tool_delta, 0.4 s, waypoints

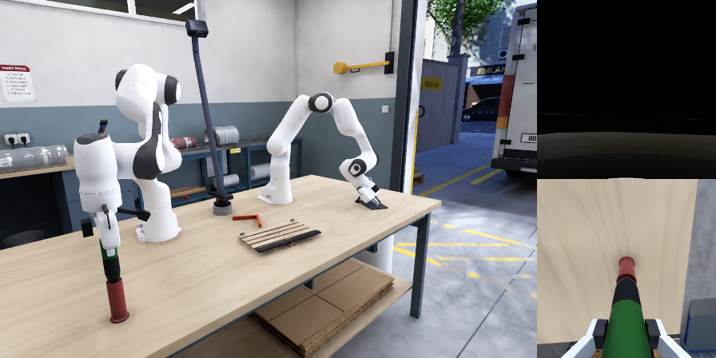R -420 346 737, -1 100 1, 55 1 -84, 37. L 583 537 1622, 60 69 -40, 55 0 83, 14. Camera 1316, -1 23 97, 100 3 0

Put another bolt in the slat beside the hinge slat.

R500500500499500501463 L501499500501500500486
